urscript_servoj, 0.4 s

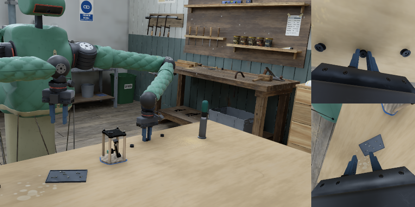R joints 90 47 -87 129 -89 92 -53, 579 -118 972, 0 0 -100, 70 71 0, 36. L joints 63 80 -86 134 70 -77 56, 497 390 772, 0 0 -100, 0 -100 0, 21. Torso joints 617. Camera 1699 -584 1344, -74 63 -24, 64 77 5
servoj([1.5651, 0.8123, -1.5234, 2.2527, -1.5526, 1.6042, -0.9176]) # right
rq_move(171) # right
servoj([1.0940, 1.3940, -1.4965, 2.3307, 1.2226, -1.3455, 0.9753]) # left
rq_move(206) # left
set_torso([0.617])

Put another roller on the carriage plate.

servoj([1.1061, 1.4000, -1.4815, 2.3426, 1.2430, -1.3641, 0.9753]) # left
rq_move(255) # left
